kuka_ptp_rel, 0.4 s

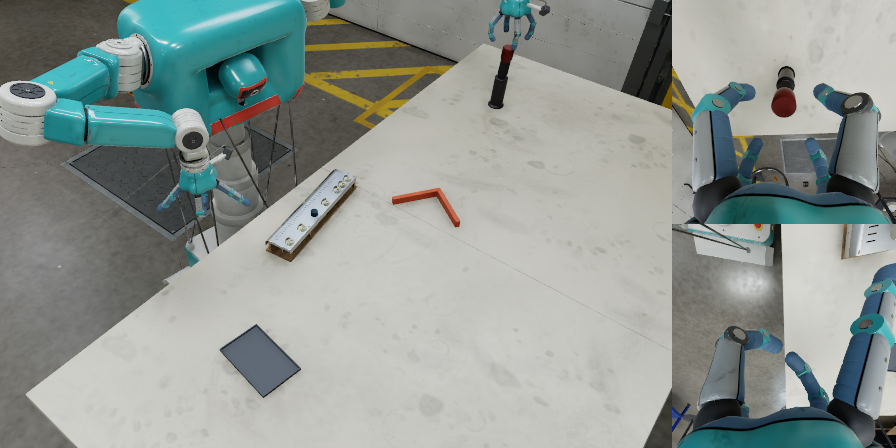R joints 93 79 -94 134 -87 71 -72, 340 -276 138, 0 0 -100, 80 -59 0, 10, tips 0 -11 111, 97 0 108, 0 12 111, -93 0 111. L joints 76 96 -80 54 -75 89 -65, 389 730 230, 2 4 -100, 77 -64 -1, 83, tips 0 49 123, 48 0 123, 0 -47 123, -47 0 123. Torso joints 392. Base. Camera 1301 -727 1091, -54 47 -70, 66 75 0

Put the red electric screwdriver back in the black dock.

L: PTP_REL {A1 0.49, A2 0.08, A3 0.27, A4 -0.14, A5 -0.36, A6 0.69, A7 -0.03}
L: GRIP(90.2)
L: SET_middle({middle_x 0.0, middle_y -1.0, middle_z 0.0})
L: SET_ring({ring_x -1.0, ring_y 0.0, ring_z 0.0})
